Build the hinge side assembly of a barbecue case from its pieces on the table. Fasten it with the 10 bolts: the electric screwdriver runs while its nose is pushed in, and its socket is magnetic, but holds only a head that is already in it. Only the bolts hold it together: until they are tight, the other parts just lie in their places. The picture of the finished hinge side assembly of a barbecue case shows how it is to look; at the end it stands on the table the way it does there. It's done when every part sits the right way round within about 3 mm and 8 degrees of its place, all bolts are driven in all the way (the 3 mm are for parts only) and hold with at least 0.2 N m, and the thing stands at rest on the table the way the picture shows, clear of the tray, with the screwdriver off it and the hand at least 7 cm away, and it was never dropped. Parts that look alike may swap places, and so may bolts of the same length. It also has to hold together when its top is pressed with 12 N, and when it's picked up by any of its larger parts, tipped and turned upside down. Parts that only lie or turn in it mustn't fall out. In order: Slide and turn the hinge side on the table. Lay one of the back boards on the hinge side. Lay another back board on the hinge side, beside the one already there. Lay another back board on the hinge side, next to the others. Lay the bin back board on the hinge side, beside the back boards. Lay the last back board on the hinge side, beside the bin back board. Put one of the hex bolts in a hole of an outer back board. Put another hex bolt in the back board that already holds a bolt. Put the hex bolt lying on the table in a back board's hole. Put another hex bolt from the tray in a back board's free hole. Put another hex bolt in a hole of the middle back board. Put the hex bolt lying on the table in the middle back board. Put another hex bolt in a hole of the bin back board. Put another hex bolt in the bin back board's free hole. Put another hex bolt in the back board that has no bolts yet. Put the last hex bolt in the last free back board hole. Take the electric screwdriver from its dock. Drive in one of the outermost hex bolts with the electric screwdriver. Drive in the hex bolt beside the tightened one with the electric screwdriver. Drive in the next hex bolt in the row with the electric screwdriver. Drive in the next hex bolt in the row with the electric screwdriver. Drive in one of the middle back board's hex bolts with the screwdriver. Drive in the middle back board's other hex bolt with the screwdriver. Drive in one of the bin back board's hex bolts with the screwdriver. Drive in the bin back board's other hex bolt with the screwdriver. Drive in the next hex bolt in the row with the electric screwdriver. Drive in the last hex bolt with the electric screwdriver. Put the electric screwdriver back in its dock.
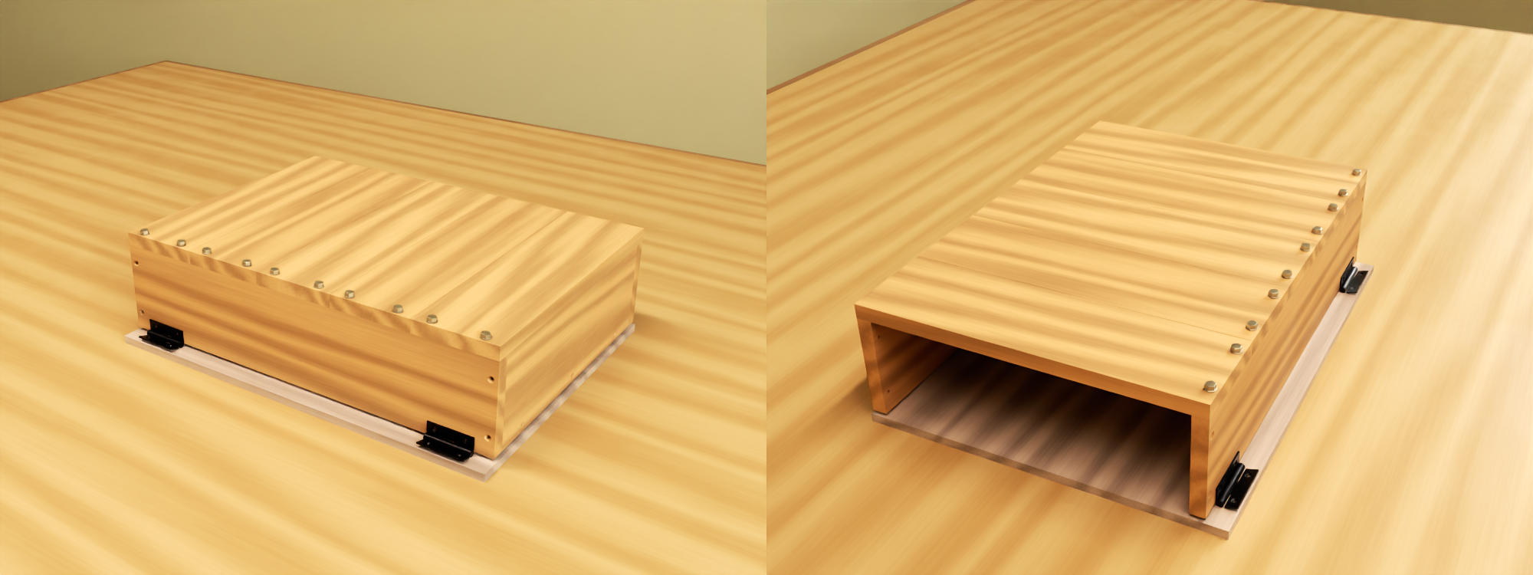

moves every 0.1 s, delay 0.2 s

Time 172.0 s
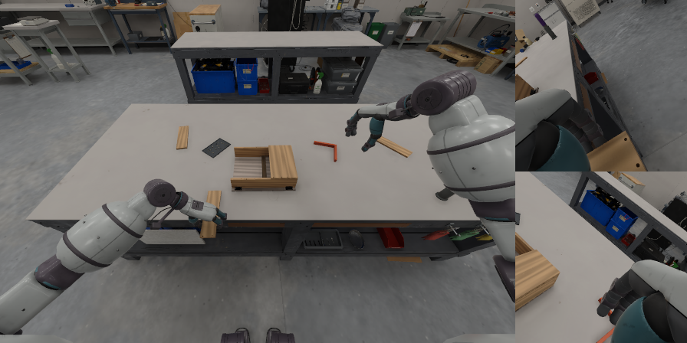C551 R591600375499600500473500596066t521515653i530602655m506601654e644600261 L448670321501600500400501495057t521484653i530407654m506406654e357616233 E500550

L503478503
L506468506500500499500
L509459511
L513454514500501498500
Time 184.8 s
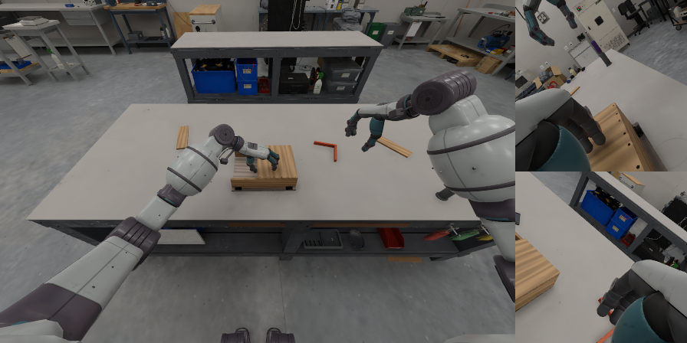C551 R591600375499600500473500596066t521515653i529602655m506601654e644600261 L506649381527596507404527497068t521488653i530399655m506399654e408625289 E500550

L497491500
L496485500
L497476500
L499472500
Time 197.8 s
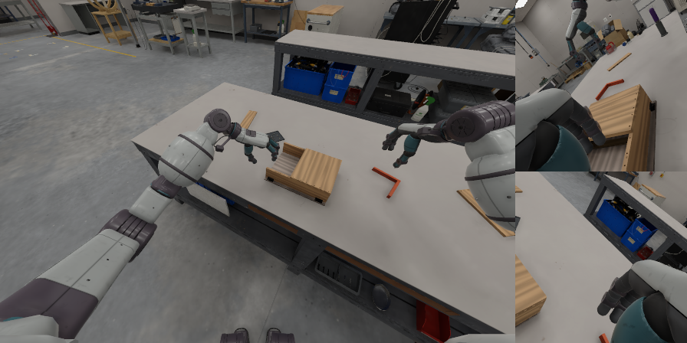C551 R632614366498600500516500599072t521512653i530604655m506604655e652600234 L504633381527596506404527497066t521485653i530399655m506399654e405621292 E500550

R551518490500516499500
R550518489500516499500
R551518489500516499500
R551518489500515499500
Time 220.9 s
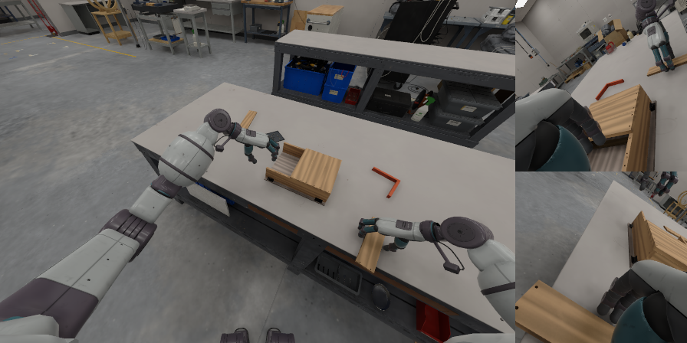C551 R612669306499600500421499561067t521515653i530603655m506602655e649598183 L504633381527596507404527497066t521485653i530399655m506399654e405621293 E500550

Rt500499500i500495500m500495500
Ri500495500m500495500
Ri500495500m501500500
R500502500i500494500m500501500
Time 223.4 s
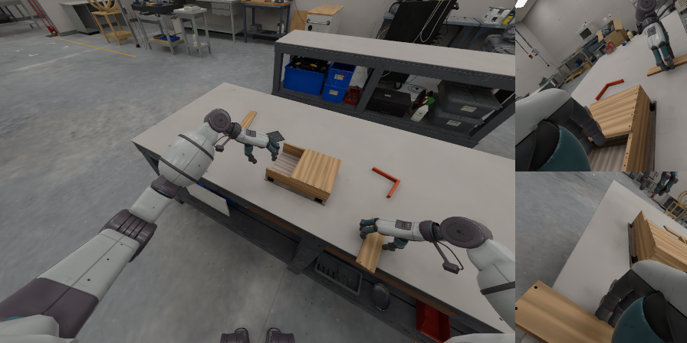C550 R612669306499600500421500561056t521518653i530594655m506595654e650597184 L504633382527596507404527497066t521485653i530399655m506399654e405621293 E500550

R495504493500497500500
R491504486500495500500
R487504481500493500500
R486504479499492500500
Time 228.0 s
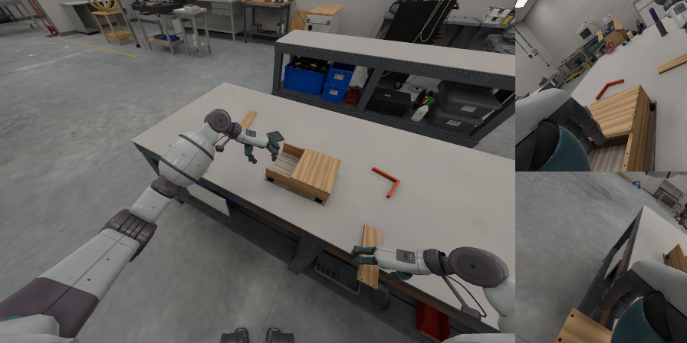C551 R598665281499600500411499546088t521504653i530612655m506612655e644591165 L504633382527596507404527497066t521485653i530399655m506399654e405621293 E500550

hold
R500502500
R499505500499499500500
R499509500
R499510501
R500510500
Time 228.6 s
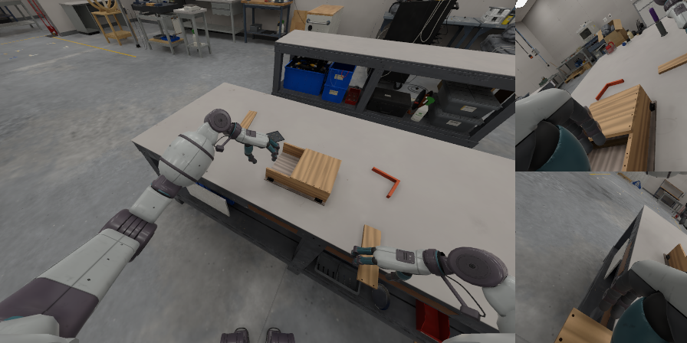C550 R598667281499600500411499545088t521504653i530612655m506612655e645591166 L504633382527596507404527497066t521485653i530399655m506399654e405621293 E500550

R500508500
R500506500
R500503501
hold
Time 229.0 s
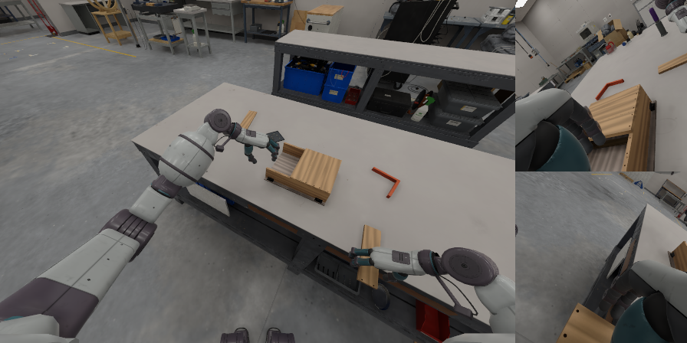C551 R598670281499600499411499545088t521504653i530612655m506612655e644592166 L504633382527596507404527497066t521485653i530399655m506399654e405621293 E500550

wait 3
Rt500503500i500498500m500498500
Rt500506500i500495500m500495500
Rt500506500
Rt500506500i500495500m500495500
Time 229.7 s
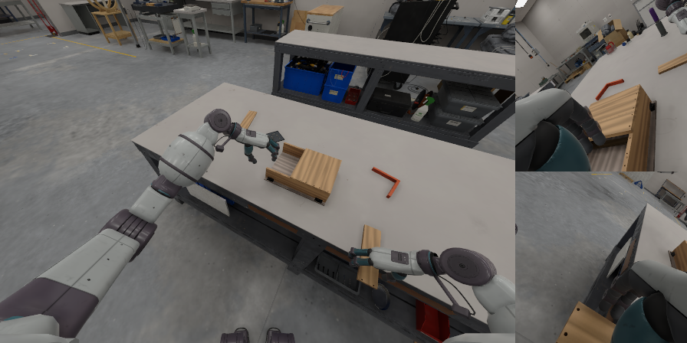C551 R598671281499600500411499545084t522506653i530610655m506610655e644593166 L504633382527596507404527497066t521485653i530399655m506399654e405621293 E500550

Rt500505500i500495500m500495500
Rt500505500i500495500m500495500
Rt500505500i500495500m500495500
Rt500504500i500495500m499495499
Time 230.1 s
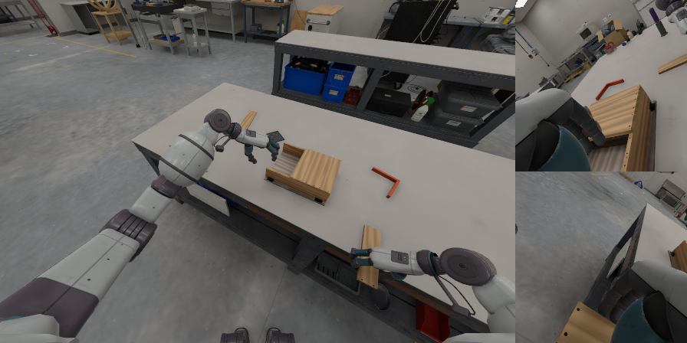C551 R598671281499600500411499545071t522513653i530604655m506604655e644593166 L504633382527596507404527497066t521485653i530399655m506399654e405621293 E500550

Rt500504500i500495500m499495499
Rt500504500i500495500m500495500
Rt500504500i500495500m500495500
Rt500499500i500495500m500495500
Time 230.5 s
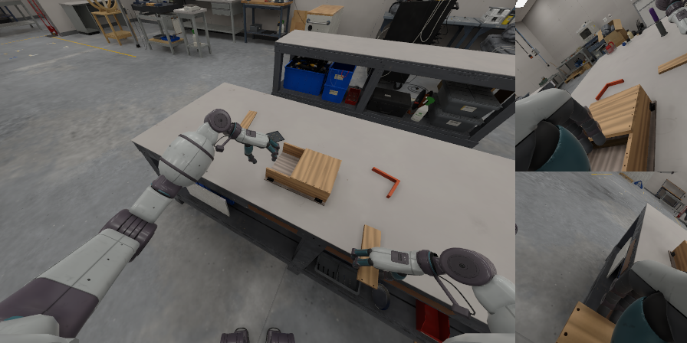C551 R598671281499600500411499545061t522517653i529598655m506598654e644593166 L504633382527596507404527497066t521485653i530399655m506399654e405621293 E500550

Rt500504500i500498500m500499500
Rt500511499i500495499m500499499
Rt501518498i500492499m500497499
Rt501517498i500491499
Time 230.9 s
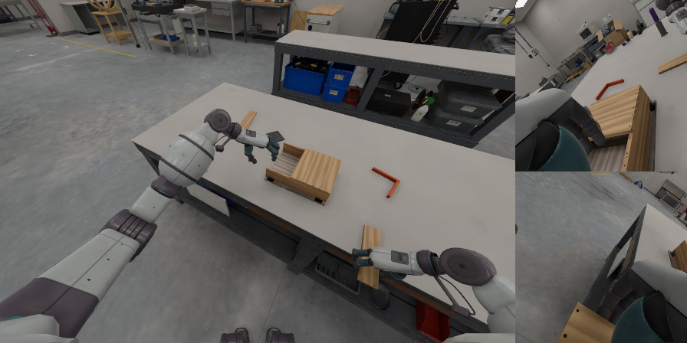C551 R598671281499600500411499545058t522517653i529596655m506596654e644593166 L504634382527596507404527497066t521485653i530399655m506399654e405621293 E500550

Rt501517498i500489499m500493499
Ri500488499
hold
Rt501517498
hold
Ri500489498
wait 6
R500497500 L496499500500498500500
R500493500 L490497499499496501500
R497484503 L480493498499493501500
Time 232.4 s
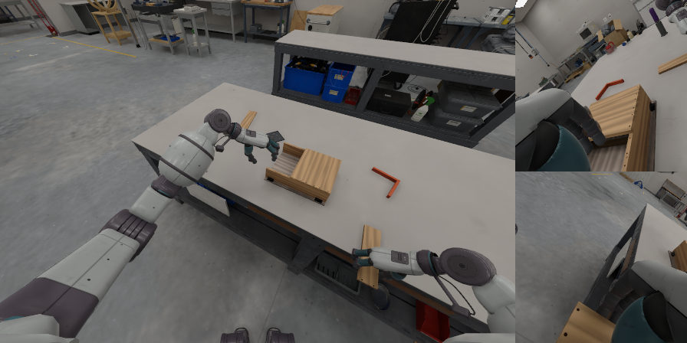C551 R598671281499600500411499545057t522519653i530596655m505596654e644592166 L504633382527596507404527497066t521485653i530399655m506399654e405621292 E500550

R494476508 L471490497498490501500
R488470518 L464489497498487502500
R484468527499500498500 L462487498497486502500
R479467536 L463487498497486502500
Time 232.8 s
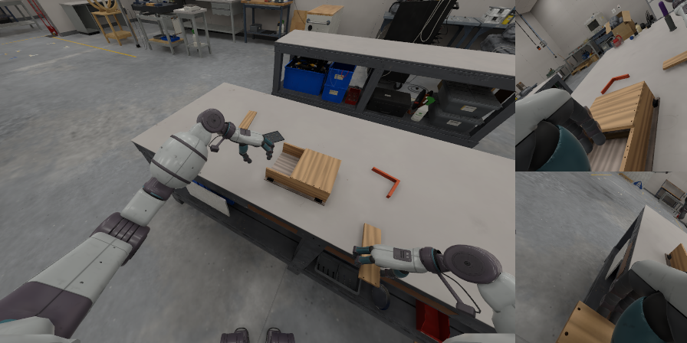C550 R596664283499600500411499545057t522519653i530595654m505596654e647591169 L495631381525597507404525486066t521485653i530399655m506399654e397621288 E500550

R477469540499500498500 L463488498497486502500
R477472539499500498500 L465489498498487502500
R478476536499500498500 L467489498498488502500
R479480534499500499500e518486554 L470490498498489502500
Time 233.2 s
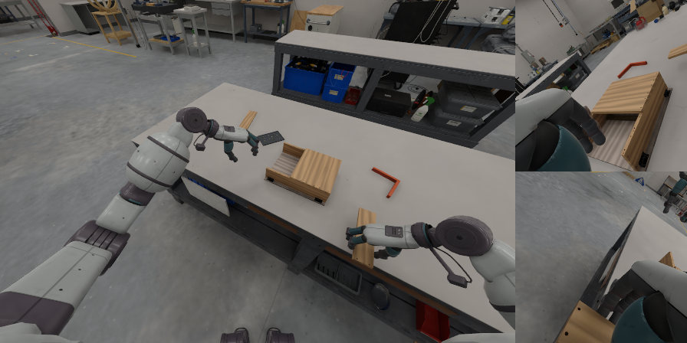C551 R588651298502600498411503545057t522519653i530595654m505596654e656588191 L480625380520598508409522466066t521485653i530399655m506399654e386619281 E500550

R482484531500500499500e515483550 L474491498498490502500
R485487528500500499500 L477493498498492501500
R486488526500500499500e497512533 L479493499498492501500
R484489527500500499500e485536530 L478492499498492501500
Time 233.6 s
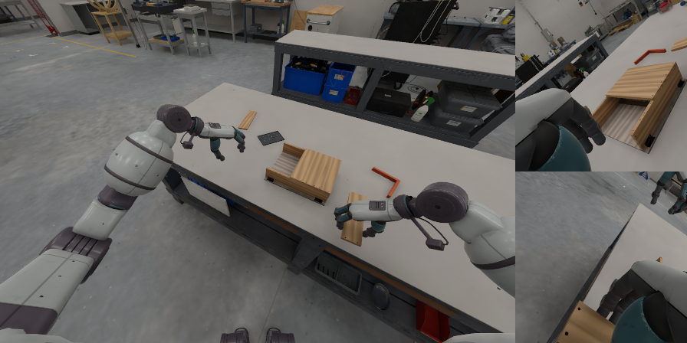C551 R580643311505600496411507545056t522519653i530595654m505596654e662582212 L468621379516598508414518452066t521485653i530399655m506399654e379616277 E500550

R482489528e475550530 L477491498499491501500
R481489529500501499500e470553533 L476492498499491502500
R479488534500501498500e461557541 L472490499498490502500
R475489541499500497500e457550553 L467489499497488502500
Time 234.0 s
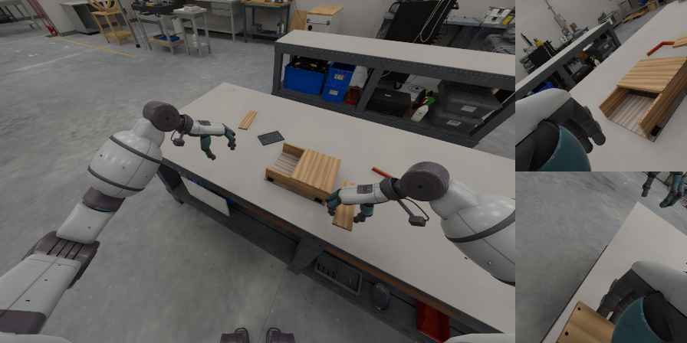C551 R573638322506600495411508545056t522519653i530595654m505596654e654599224 L458618378514599508421516441066t521485653i530399655m506399654e373614274 E500550

R472490546499500497500 L463488500497486502500
R470491549499500497500 L462487500498486502500
R470496548499500497500e473507562 L462490498498486502500
R471498548499500497500 L462487497498486502500
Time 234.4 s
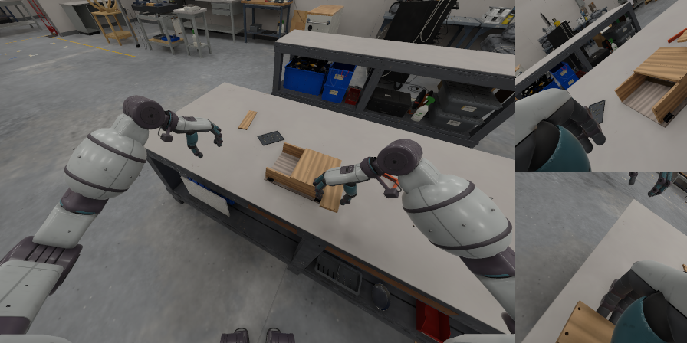C551 R563634338510599493411512545056t522519653i530595654m505596654e638614247 L445613378510599507432511428066t521485653i530399655m506399654e366610269 E500550

R471500548500501497500 L463486497497486503500
R471502549500501497500 L462486498497486503500
R471507549500500497500 L461487499497486502500
R471511548500500497500 L461487499498486502500
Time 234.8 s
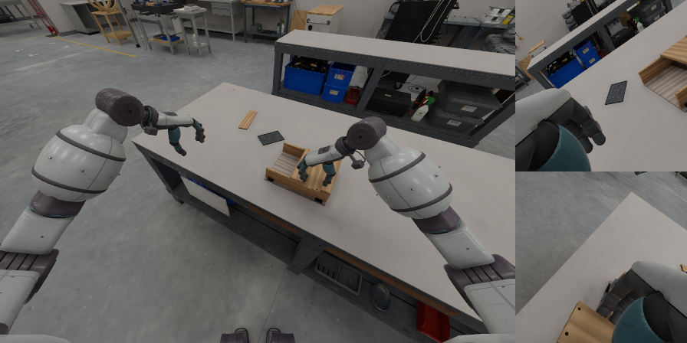C551 R551633358514599491412516545056t522519653i530595654m505596654e625616270 L429608376505600504447507415066t521485653i530399655m506399654e359605265 E500550

R472514545500500497500 L463487498498486502500
R473516542500501498500 L465488498498487503500e490490494
R478516534500501498500 L472490498498489502500
R485513524 L480493499498492502500
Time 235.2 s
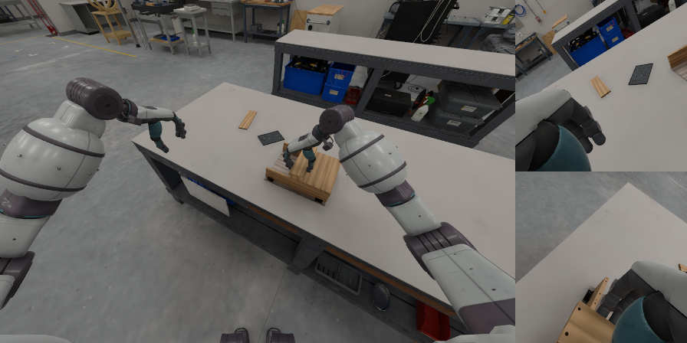C551 R538639379518598488413521545056t522519653i530595654m505596654e610615287 L412602376502600502467502406066t521485653i530399655m506399654e354600261 E500550

R492508513 L489496499499495501500
R498504505 L496498499
L500499499
L500499500
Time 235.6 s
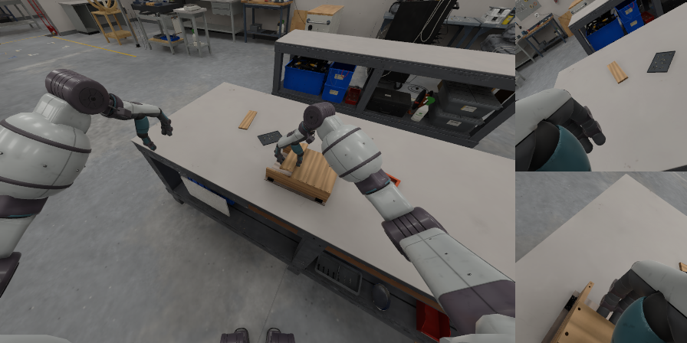C551 R534642385519597488414523545056t522519653i530595654m505596654e604615292 L406600375501600500475500403066t521485653i530399655m506399654e352598260 E500550

hold
Rt502518498
hold
hold
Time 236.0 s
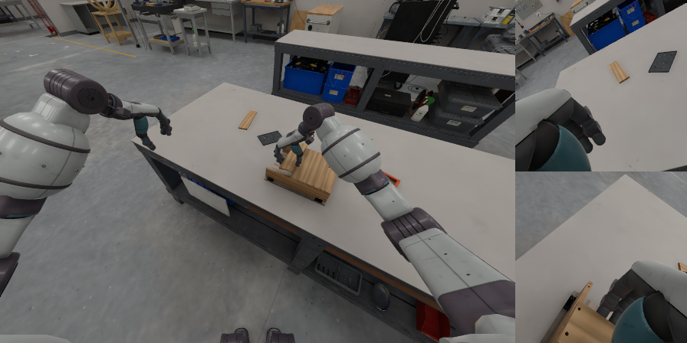C551 R534642386519597488414522545056t522519653i530595654m505596654e604615292 L406600375500600500475500403066t521485653i530399655m506399654e352598260 E500550

hold
hold
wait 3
R498504501502499499500
R496508501503499498500
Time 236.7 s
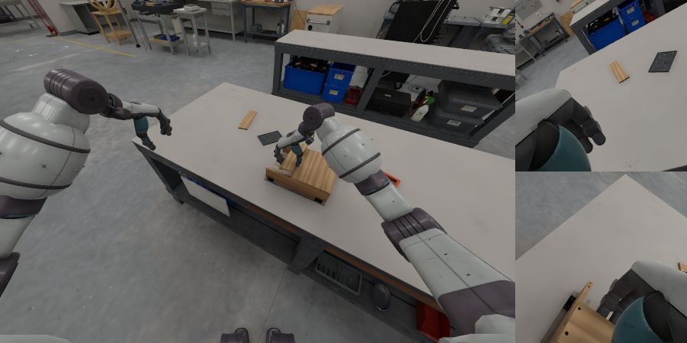C551 R534642386519598489414522545056t522519653i530595654m505596654e604615292 L406600375500600500475500403066t521485653i530399655m506399654e352598260 E500550

R495513501504499498500t501517498
R496514502504500498500
R498511502
R499506501
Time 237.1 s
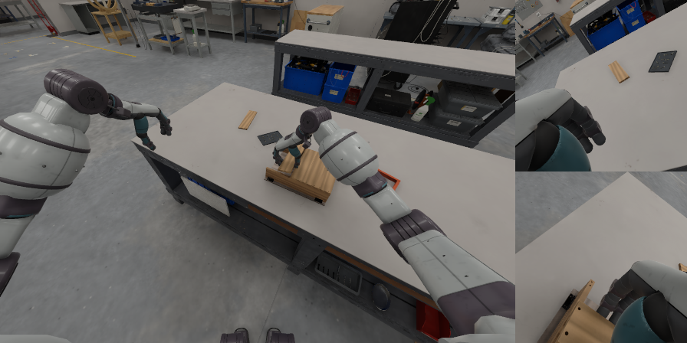C551 R533647386522597493414522545056t522519653i530595654m505596654e604617291 L406600375500600500475500403066t521485653i530399655m506399654e352598260 E500550

hold
hold
hold
hold
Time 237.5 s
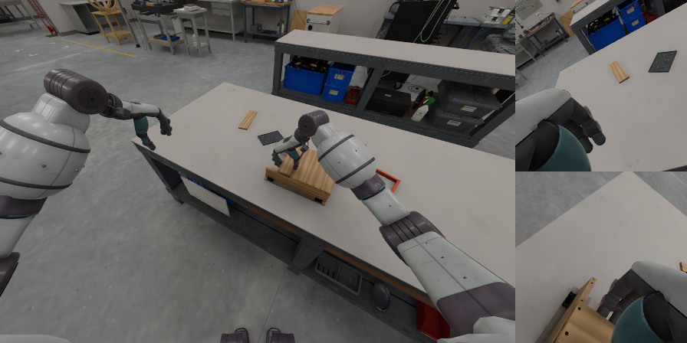C551 R532649387522597494414522546056t522519653i530595654m505596654e603617290 L406600375500600500475500403066t521485653i530399655m506399654e352598260 E500550

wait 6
R500500500
R500501500500499500500
hold
R500501500
R500502500t500518498
hold
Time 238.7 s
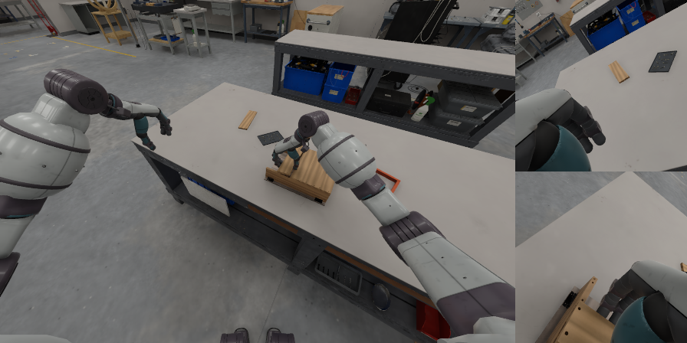C551 R532649387522597494414522545056t522519653i530595654m505596654e603617290 L406600375500600500475500403066t521485653i530399655m506399654e352598260 E500550

R500502500
R500500500
hold
Rt500518497
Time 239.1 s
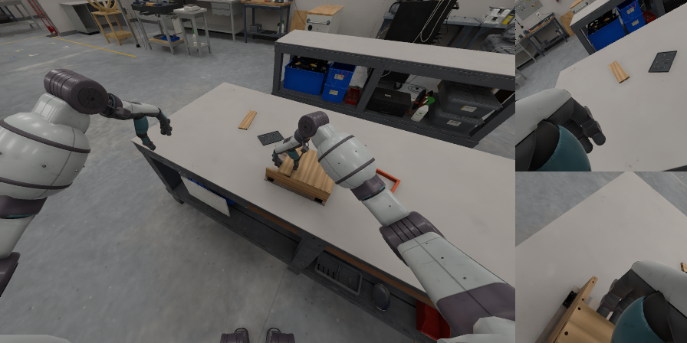C550 R532650387522597494414522545056t522519653i530595654m505596654e603617290 L406600375500600500475500403066t521485653i530399655m506399654e352598261 E500550

hold
hold
Rm501494499
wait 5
Rt500516498i500491499m500495498
Rt500507499i500496499m500498499
Rt500499500i500501500m500501500
hold
Rm500501500
Rt500499500i500501500m500501500
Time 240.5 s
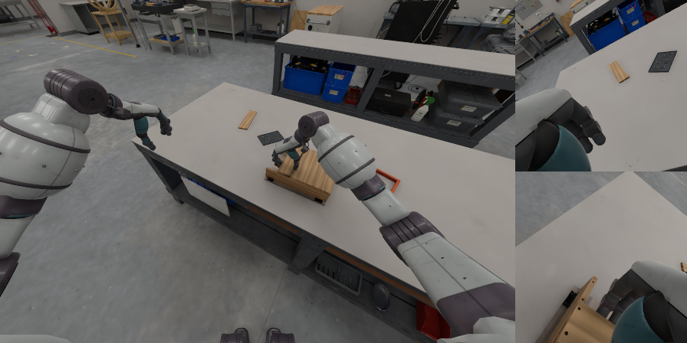C551 R532650387522597494414522545059t522517653i530597654m506597654e603617290 L406600375500600500475500403066t521485653i530399655m506399654e352598261 E500550

Rt500499500i500502500m500502500
Rt500496500i500504500m500504500
Rt500497500
Rt499499500
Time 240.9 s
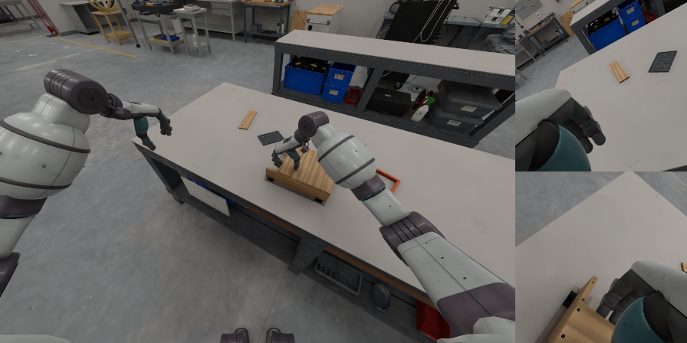C551 R532650387522597494414522545063t522515653i530599654m506599654e603617290 L406600375500600500475500403066t521485653i530399655m506399654e352598261 E500550

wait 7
R501500500
R502500499
R503500498
R504499498
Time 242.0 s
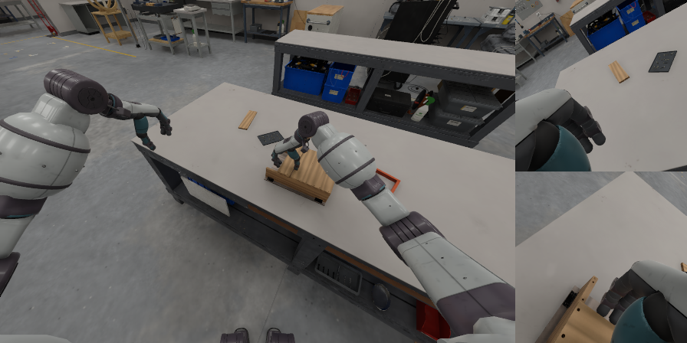C551 R533650387522597494414522545066t521514653i530601654m506601654e604617290 L406600375500600500475500403066t521485653i530399655m506399654e352598260 E500550

R503499498
R502500499
R500500500
hold
